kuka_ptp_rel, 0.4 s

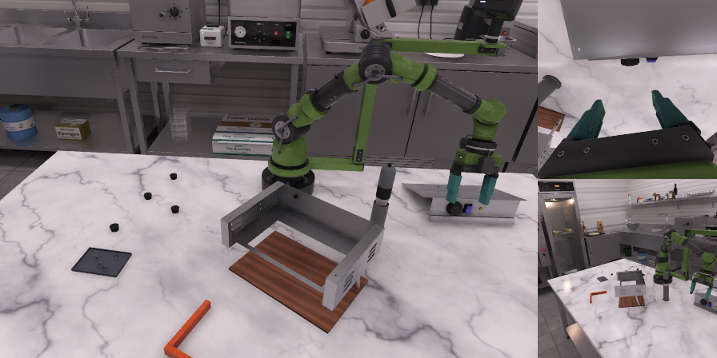R joints -54 41 33 82 -65 82 66, 187 467 117, 30 -5 -95, -14 98 -10, 82. Camera 1017 -8 666, -85 -4 -53, -6 100 2

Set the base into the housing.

PTP_REL {A1 -0.64, A2 3.83, A3 6.36, A4 2.12, A5 -6.66, A6 -2.13, A7 16.68}
